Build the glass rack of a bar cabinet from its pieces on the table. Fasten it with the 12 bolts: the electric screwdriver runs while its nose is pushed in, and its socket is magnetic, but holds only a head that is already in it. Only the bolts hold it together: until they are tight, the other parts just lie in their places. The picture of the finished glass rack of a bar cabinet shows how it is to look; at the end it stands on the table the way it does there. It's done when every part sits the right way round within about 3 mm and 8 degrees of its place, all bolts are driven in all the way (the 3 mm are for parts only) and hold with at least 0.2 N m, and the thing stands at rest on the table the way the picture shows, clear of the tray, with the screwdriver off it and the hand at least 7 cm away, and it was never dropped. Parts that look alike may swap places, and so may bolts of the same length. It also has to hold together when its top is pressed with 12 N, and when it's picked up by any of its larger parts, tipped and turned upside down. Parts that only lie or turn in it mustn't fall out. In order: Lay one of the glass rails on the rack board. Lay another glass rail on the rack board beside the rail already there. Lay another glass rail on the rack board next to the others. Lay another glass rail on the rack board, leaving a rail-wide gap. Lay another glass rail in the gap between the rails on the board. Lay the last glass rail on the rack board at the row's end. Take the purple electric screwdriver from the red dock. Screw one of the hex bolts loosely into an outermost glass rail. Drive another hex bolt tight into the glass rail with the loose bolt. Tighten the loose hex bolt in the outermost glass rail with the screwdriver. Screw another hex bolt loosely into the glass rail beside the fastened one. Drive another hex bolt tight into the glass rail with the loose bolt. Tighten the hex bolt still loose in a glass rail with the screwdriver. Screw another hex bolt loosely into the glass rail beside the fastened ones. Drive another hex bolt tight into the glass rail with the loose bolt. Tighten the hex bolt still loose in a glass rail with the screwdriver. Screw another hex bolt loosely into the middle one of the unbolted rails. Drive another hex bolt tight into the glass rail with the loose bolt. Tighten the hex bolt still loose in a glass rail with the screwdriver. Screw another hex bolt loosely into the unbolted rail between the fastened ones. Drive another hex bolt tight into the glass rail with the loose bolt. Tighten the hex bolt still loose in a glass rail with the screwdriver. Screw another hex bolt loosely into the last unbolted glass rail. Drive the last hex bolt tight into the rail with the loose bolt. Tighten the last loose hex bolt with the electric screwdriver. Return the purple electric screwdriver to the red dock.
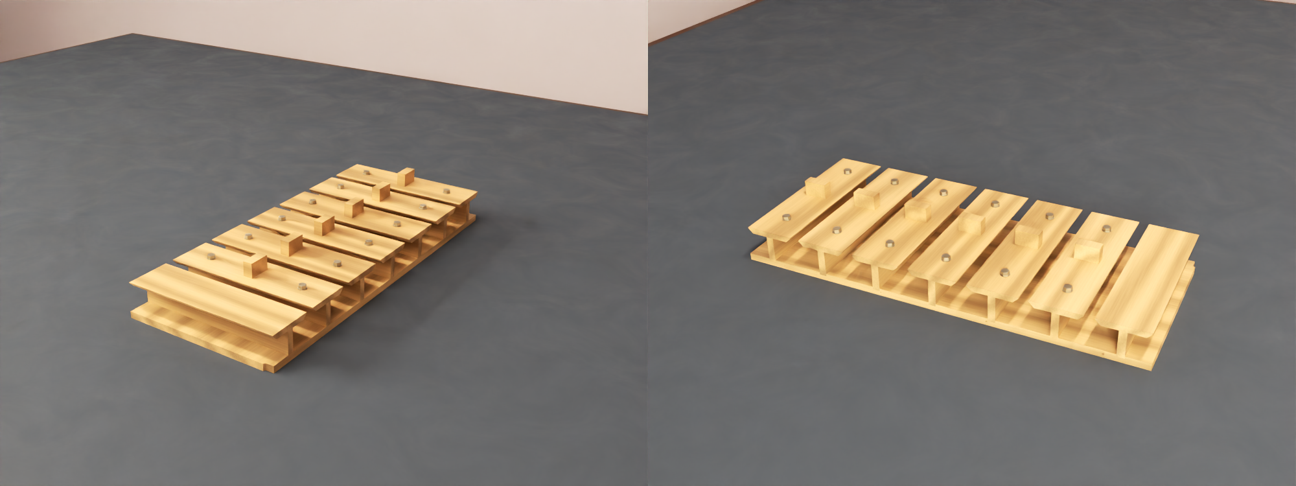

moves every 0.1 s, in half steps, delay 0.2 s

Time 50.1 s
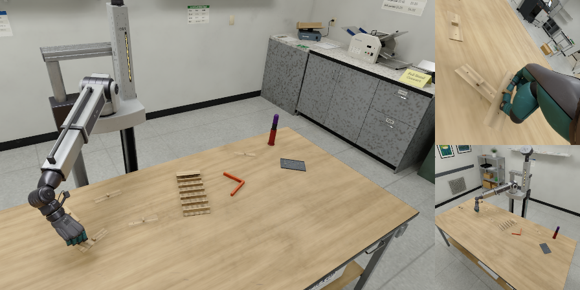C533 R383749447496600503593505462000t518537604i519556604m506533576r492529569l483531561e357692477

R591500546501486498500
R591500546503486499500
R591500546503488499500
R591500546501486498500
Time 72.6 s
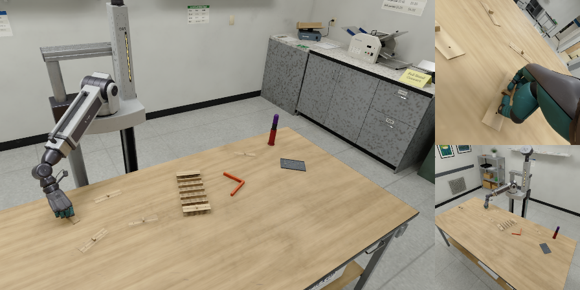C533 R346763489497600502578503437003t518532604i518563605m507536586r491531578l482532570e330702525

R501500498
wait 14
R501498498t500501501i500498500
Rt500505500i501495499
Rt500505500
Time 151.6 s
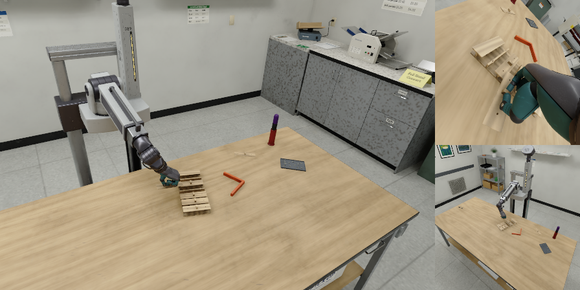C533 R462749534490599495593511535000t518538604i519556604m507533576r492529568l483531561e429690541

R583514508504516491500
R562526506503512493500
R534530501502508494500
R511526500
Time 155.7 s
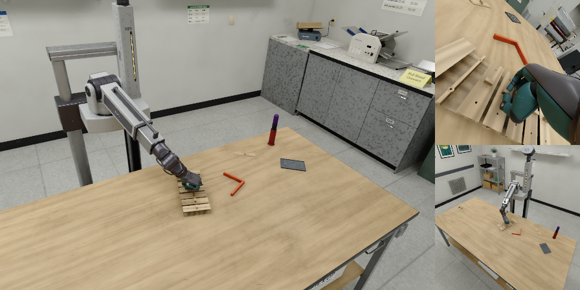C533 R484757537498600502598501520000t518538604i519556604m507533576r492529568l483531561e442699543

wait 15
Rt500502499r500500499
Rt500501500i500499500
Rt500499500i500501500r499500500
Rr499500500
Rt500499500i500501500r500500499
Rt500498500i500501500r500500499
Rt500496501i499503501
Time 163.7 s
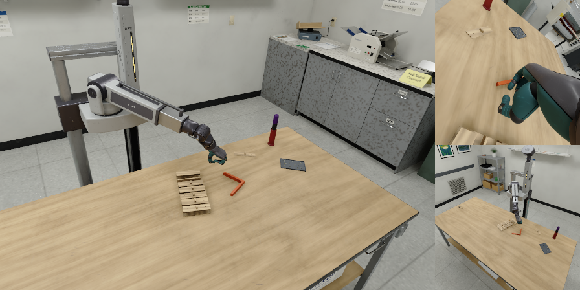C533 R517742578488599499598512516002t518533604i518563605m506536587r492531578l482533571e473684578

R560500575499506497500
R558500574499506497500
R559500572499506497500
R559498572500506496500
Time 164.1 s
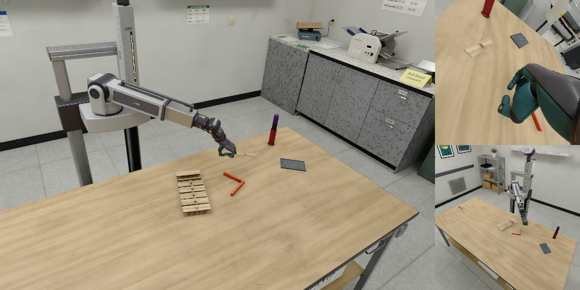C533 R530742595488599498599512512002t518533604i518563605m506536587r492531578l482533571e485684594

R559498572500506494500
R558500574500506494500
R560500575502508494500
R557502571502508494500
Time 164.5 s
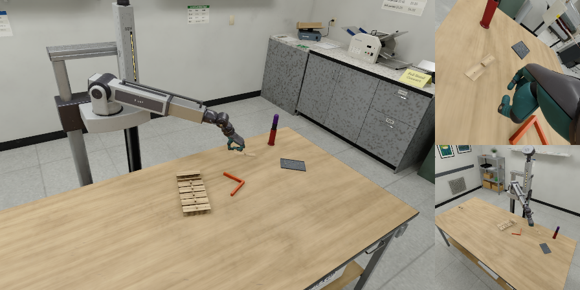C533 R544742612491600498599509507002t518533604i518563605m506536587r492531578l482533571e496685609

R553512565500506494500
R546528556500506494500
R533546540502504494500
R521556524
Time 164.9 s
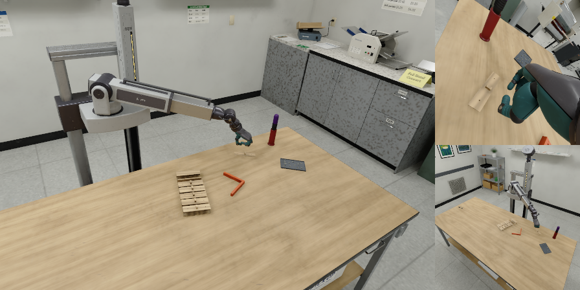C533 R556745627495600499600505501002t518533604i518563605m506536587r492531578l482533571e506689623

R509550510
R502538501501502498500
R499518497
hold
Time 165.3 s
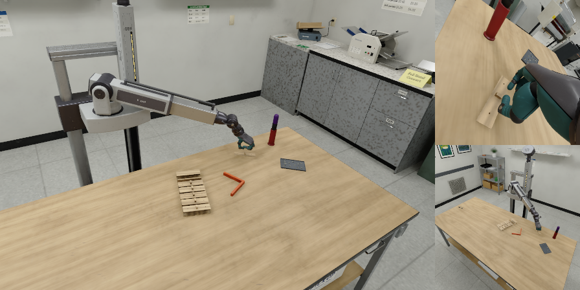C533 R559756631496600500600504500002t518533604i518563605m506536587r492531578l482533571e509698626

hold
hold
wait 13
R501508498
R501518498
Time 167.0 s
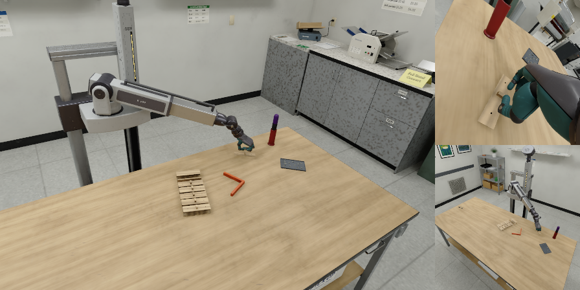C533 R559757631497600500600503500002t518533604i518563605m506536587r492531578l482533571e508699626

R501522498
R501522498
R500518500
R500516500
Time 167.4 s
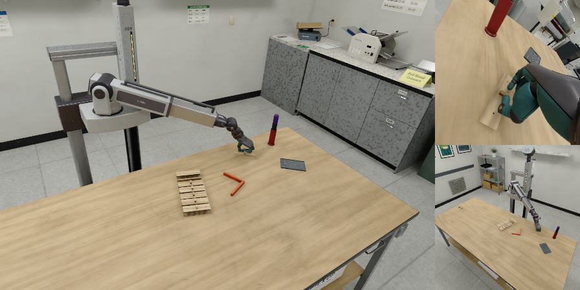C533 R559761631497600500600503500002t518533604i518563605m506536587r492531578l482533571e509703626

R499510497
hold
hold
hold
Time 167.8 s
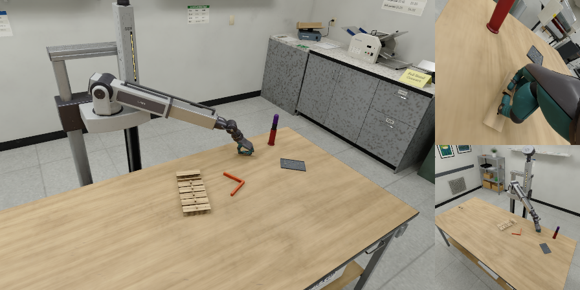C533 R559763631497600500600503500001t518533604i519563605m506536587r492531578l482533571e509705626

hold
Ri499501500
hold
hold
hold
hold
hold
Ri499501501
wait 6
R501496498
Rt499503500i500498500
R499498497t500505500i501495499
hold
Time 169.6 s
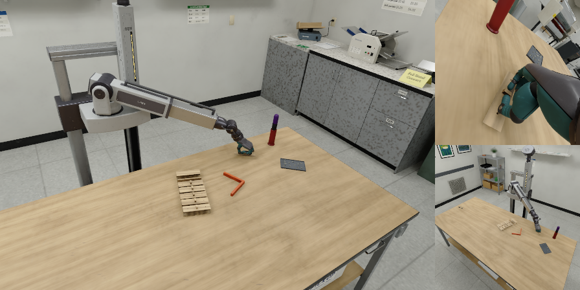C533 R559763631497600500600503500001t518533604i518563605m506536587r492531578l482533571e509705626

R499498497i501495499
Ri501495499
Rt500499500i500499499
Rt500500499i500498499m500500498r500500498l501499499
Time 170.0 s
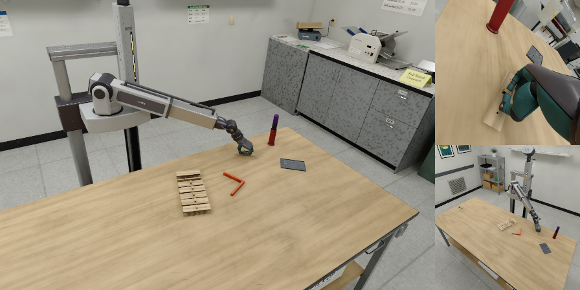C533 R559763631497600500600503500000t518537604i519557604m506536587r492531578l482533571e509705626

Rt500501498i500498498m500498496r500499496l501499496
Rt500503498i500497498m500498496r500499496
Rt500503499m500498496r500499496l501499496
Rm500498496r500499496l501499496
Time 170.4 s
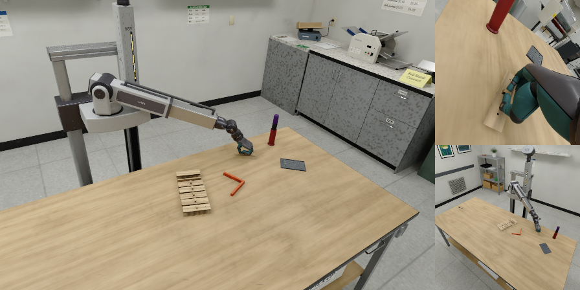C533 R559763631497600500600503500000t518537603i519557603m506534583r492530575l482532568e509705626

Rm500499496r500499496
Rm500499496r500499496l501500497
Rr500500496
Rm500500497l500500498
hold
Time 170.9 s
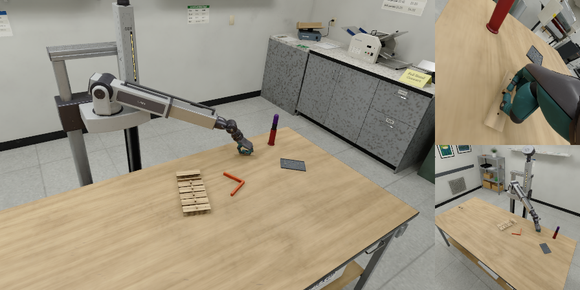C533 R559763631497600500600503500000t518538603i519557603m506533578r492529569l483531562e509705626

hold
Rl501500500
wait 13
R499494497
R499474497
R492454492500498500500
R476440479501496503500
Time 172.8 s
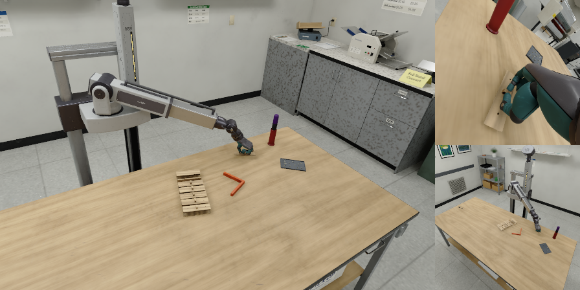C533 R559761631497600500600503500000t518538603i519557603m506533576r492530568l483531561e509703626

R461438462500496504500i500497499
R445460449498494506500
R434482440500490506500
R429494436500490504500
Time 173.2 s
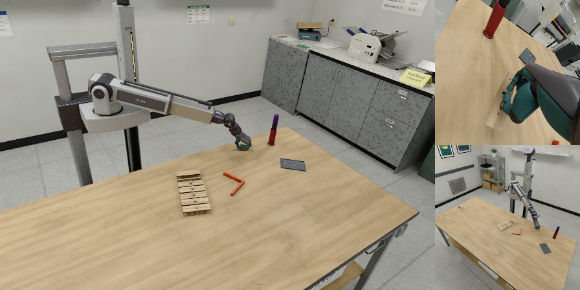C533 R551749624494600499600506503000t518538603i519557604m506533576r492530568l483531561e501692619

R428498433500492504500t500502498
R428500433500492504500
R430500434500492504500
R430500434500494504500
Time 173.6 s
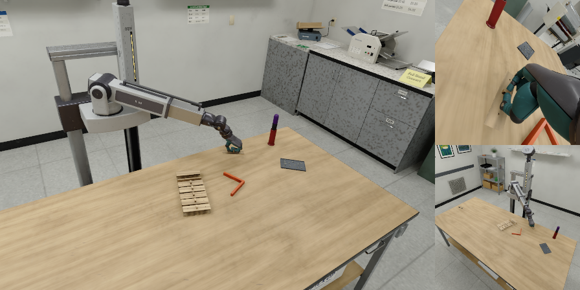C533 R535749610492600499599508511000t518538603i519557604m506533576r492530568l483531561e488690606

R430500434501494503500
R428500433501494503500
R428500433499494502500
R428500433500496500500
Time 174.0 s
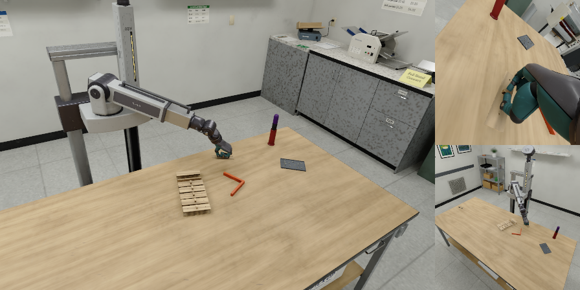C533 R519749595490600499598510515000t518538603i519557604m506533576r492530568l483531561e474690593

R428500433502496501500
R427500435
R427500435500498500500
R428500433501498498500t500502499
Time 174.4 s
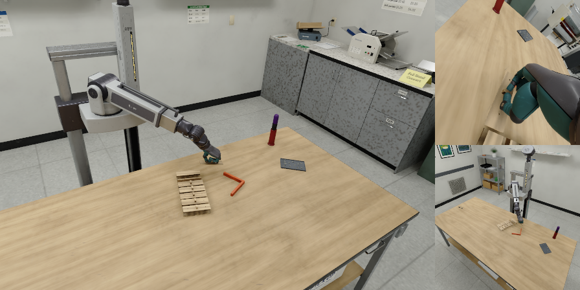C533 R503749581491600499598509519000t518538603i519557604m506533576r492530568l483531561e459690581

R430500434502500496500
R429500436502500496500
R432504439501500498500
R445516449499502497500
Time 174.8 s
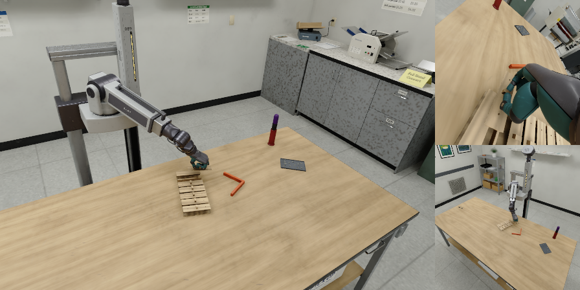C533 R487749567494600500598506519000t518538603i519557604m506533576r492530568l483531561e443690570

R461530462499502497500
R481532479
R495524491
R499512497
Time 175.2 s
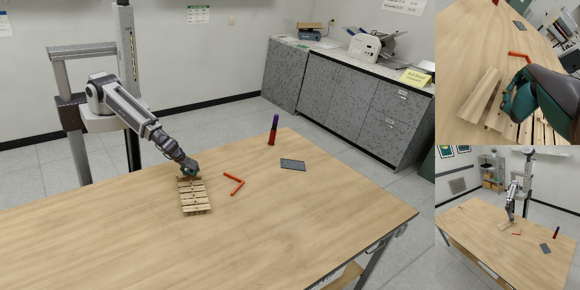C533 R479754559496600500598504518000t518538603i519557604m506533576r492530568l483531561e435694564

hold
hold
hold
hold
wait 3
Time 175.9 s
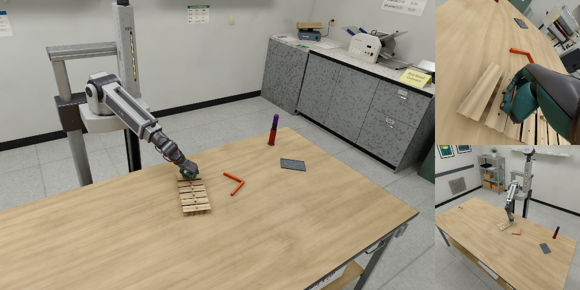C533 R479755559496600500598504518000t518538603i519557604m506533576r492530568l483531561e435696564

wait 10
Ri501497498
hold
Rt501502499
hold
hold
R499502497501500498500
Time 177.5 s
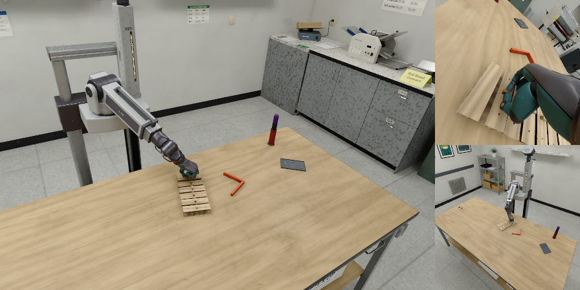C533 R479755559496600500598504518000t518538603i520557604m506533576r492530568l483531561e436696564

hold
R501502498503500499500
R501502498503500497500
hold
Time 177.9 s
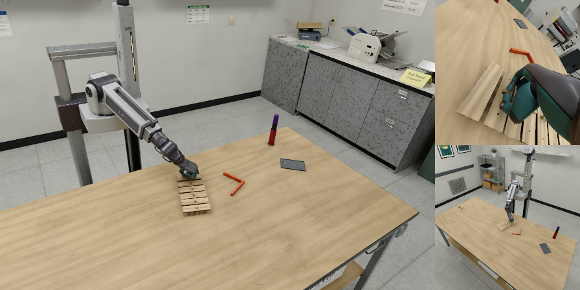C533 R479756559497600501598503519000t518538603i520557604m506533576r492530568l483531561e435696563

R499502497
R499502497501500498500
R499502497
R499502497501500498500
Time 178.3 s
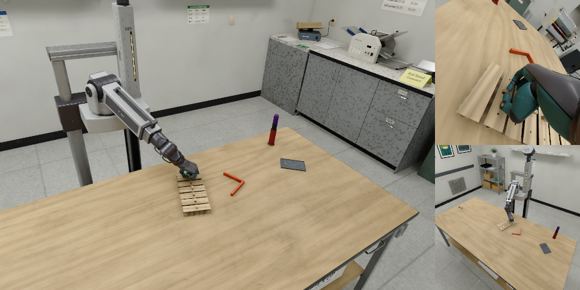C533 R479756559498600502598501519000t518538603i520557604m506533576r492530568l483531561e435697563

R498502499
R498502499501502498500
R499502497
R499504497
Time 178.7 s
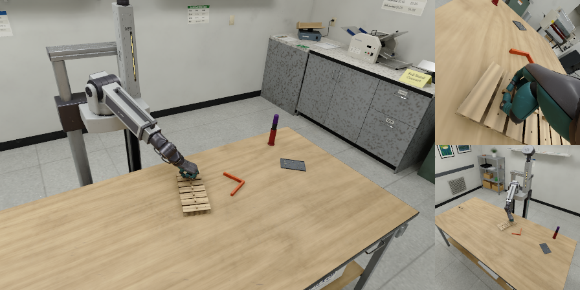C533 R479757559499600502598500518000t518538603i520557604m506533576r492530568l483531561e434698563

hold
Ri500497499
Rt499502500i500497499
hold
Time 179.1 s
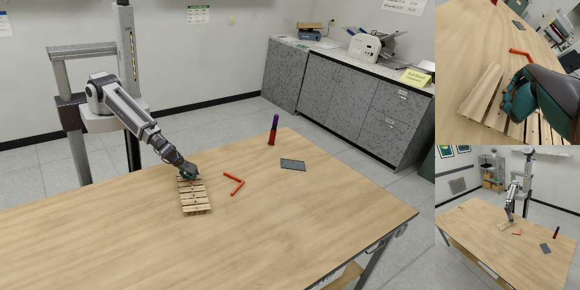C533 R479757559500600502598500518000t518538603i520555603m506533576r492530568l483531561e434698563

hold
Rt500503498i501497498
hold
hold
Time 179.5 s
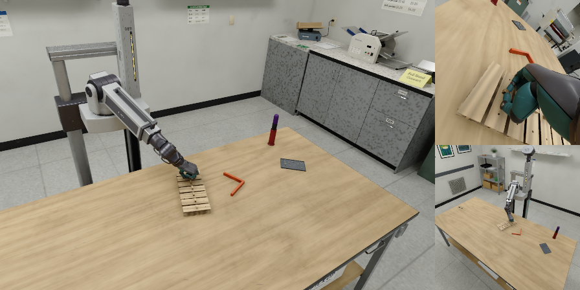C533 R479757559500600502598500518000t518538604i520555603m506533576r492530568l483531561e434698563

Rt500503499
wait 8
Rt500502499i500498499
Rt500501500i500499500
Rt500499500i500501500
hold
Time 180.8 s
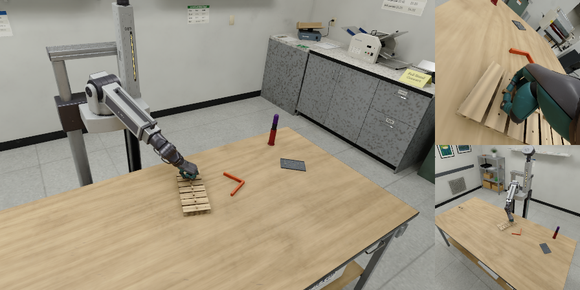C533 R479757559500600502598500518000t518539604i520555603m506533576r492530568l483531561e434698563

Rt500498500i500502500
Rt500496501i499505501m500501504r500500503l500500502
Rt500494502i499507502m500502507r500501505l499501504
Rt500496501m500502508r499502505l499501505
Rt500498500i499503501m500502506r499501507l499501507
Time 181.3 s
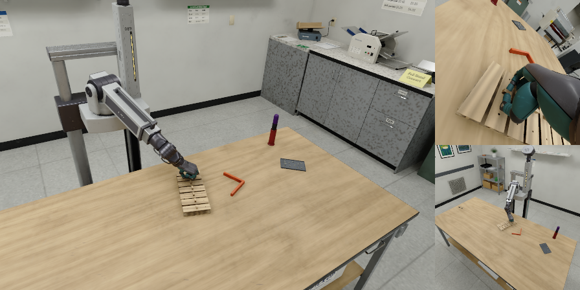C533 R479757559500600502598500518000t518535604i519558603m506533578r492530569l483531562e434698563

Rt500500499m500501504
Rm500501503r500500504
R499498497l500501502
hold
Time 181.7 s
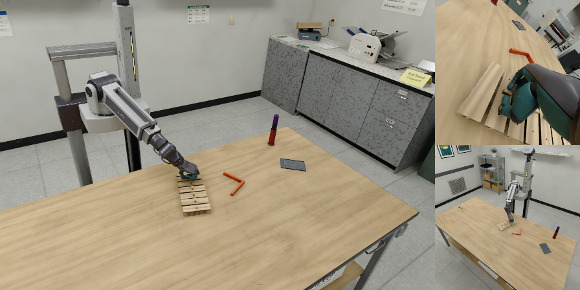C533 R479757559500600502598500518001t518533604i518563605m506536585r491531577l482532569e434698563

R499498497
R501496498
R501494498
R499492497
